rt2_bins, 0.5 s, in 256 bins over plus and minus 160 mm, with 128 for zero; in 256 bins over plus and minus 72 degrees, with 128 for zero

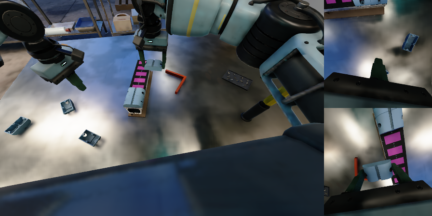R 604 -43 919, 0 0 -100, 30 95 0, 76. L 530 240 912, 0 -1 -100, -86 51 -1, 0. Base. Camera 205 -11 1217, 51 -9 -85, -17 -99 0

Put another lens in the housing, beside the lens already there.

0 113 182 111 128 128 134 101 128 128 128 128 128 128 254 128 128 128
